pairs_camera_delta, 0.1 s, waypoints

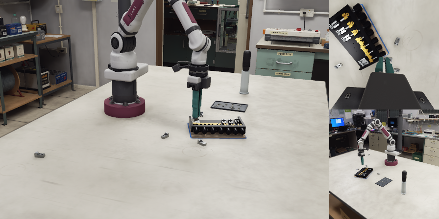R 110 14 1314, -2 95 32, -54 26 -80, 6. Camera 532, 1 -94 -33

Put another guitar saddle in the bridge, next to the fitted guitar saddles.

position x=+20 y=-17 z=+47 rotation rx=+0.7 ry=-13.5 rz=-4.7 grip=-6
